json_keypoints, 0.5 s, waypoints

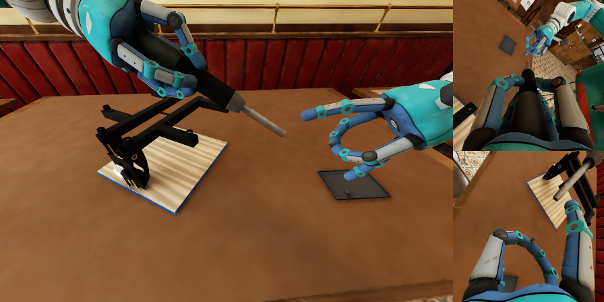R 372 -110 959, 0 71 -71, 100 0 0, 0, tips 0 -5 111, 76 0 122, 0 6 111, -76 0 122. L 365 108 1058, 1 -89 -46, 0 -46 89, 22, tips 0 17 122, 18 0 123, 0 -18 122, -18 0 123. Base. Head 12 42. Camera 158 18 1119, 73 16 -67, 21 -98 0
{"right": {"points": [372.4, -194.8, 1043.6, 362.3, -109.7, 959.0, 382.3, -109.7, 958.9], "thumb": [0.0, -5.2, 110.6], "index": [75.6, 0.0, 122.2], "middle": [0.0, 5.6, 110.6], "ring": [-76.0, 0.0, 121.7]}, "left": {"points": [363.6, 214.7, 1113.3, 364.5, 98.5, 1076.8, 364.6, 117.8, 1039.5], "thumb": [0.0, 17.0, 122.4], "index": [17.6, 0.0, 123.0], "middle": [0.0, -18.4, 121.9], "ring": [-17.7, 0.0, 122.9]}, "base": [0.0, 0.0, 0.000], "head": [0.211, 0.733]}

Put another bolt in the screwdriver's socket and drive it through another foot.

{"right": {"points": [372.3, -194.8, 1043.7, 362.2, -109.7, 959.0, 382.2, -109.8, 959.0], "thumb": [0.0, 1.7, 105.2], "index": [76.0, 0.0, 121.8], "middle": [0.0, -6.0, 101.4], "ring": [-75.6, 0.0, 121.9]}, "left": {"points": [368.5, 190.0, 1112.0, 369.3, 76.9, 1069.5, 369.5, 89.9, 1044.4], "thumb": [-1.0, -13.0, 100.9], "index": [-24.4, -2.0, 84.0], "middle": [-1.0, 20.6, 89.9], "ring": [23.4, -2.0, 87.8]}, "base": [-0.8, 0.0, 0.000], "head": [0.213, 0.732]}
